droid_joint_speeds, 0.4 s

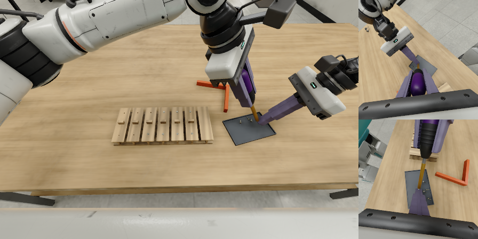R joints 54 73 -52 109 -74 81 -57, 405 -264 43, 0 49 -87, 100 0 -1, 0. L joints 90 6 -75 90 93 -72 -35, 406 -177 151, -1 -55 -83, -87 41 -26, 31. Torso joints 223. Base. Camera 142 0 422, 58 0 -82, 0 -100 0

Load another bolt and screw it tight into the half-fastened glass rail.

[0.00, 0.00, 0.00, 0.00, 0.00, 0.00, 0.00, 1.00, -0.01, 0.01, 0.00, 0.02, -0.02, 0.01, 0.96, 1.00, 0.000, 0.000, 0.000, 0.000]
